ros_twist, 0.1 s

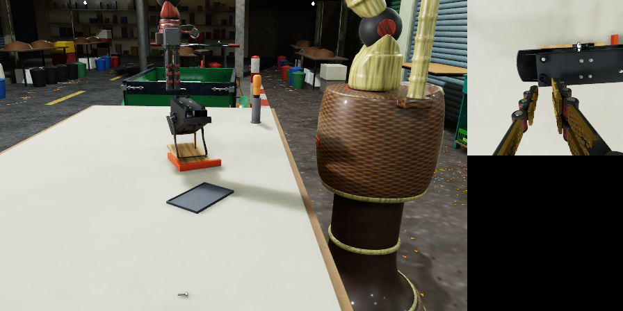R 703 1 221, 0 0 -100, -35 94 0, 24. Base. Camera 455 1289 400, 3 -95 -31, -100 -3 1

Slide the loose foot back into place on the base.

twist: {linear: {x: -0.018, y: -0.016, z: -0.019}, angular: {x: 0.00, y: 0.00, z: 0.00}}
gripper: {position: 0.021}
cmd_vel: {linear: {x: 0.000, y: 0.000}, angular: {z: 0.00}}
